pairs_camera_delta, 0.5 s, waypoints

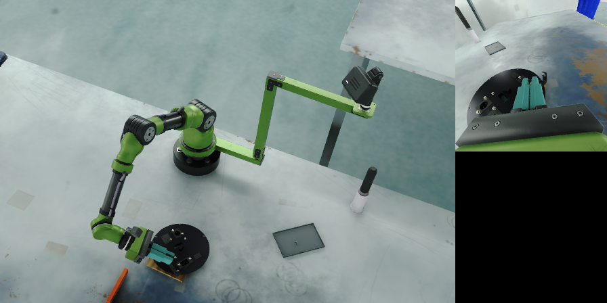R -178 321 1775, 88 44 19, -21 72 -66, 6. Camera 2383, 9 -66 -75

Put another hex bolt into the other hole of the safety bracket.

position x=-1 y=+7 z=+7 rotation rx=-0.2 ry=-0.1 rz=+0.0 grip=-2
